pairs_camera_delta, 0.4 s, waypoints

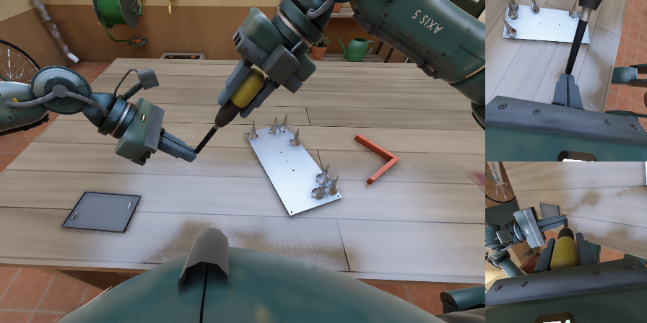R -12 -96 352, -60 58 54, 79 33 52, 35. L -108 -15 425, 69 41 59, 13 74 -66, 2. Base. Camera 464, 0 -66 -75

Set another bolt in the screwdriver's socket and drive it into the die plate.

R: position x=-2 y=+2 z=+1 rotation rx=+0.0 ry=-0.1 rz=+0.2 grip=-34 | L: position x=+3 y=-3 z=-3 rotation rx=+0.4 ry=+0.3 rz=-0.3 grip=-2 | base forward=+0 left=+0 turn_left=+0.0
